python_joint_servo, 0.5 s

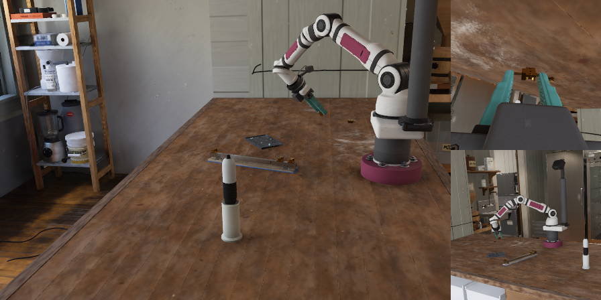R joints 45 57 74 -68 84 -80, 208 -430 93, -60 -31 -73, 53 -85 -7, 34. Camera 206 1356 516, 20 -93 -31, -98 -20 -4
arm.servo_j([0.785, 0.988, 1.287, -1.184, 1.474, -1.404])
arm.gripper.move(0.034)

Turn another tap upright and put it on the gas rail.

arm.servo_j([0.494, 1.010, 1.587, -1.445, 1.469, -1.016])
arm.gripper.move(0.032)
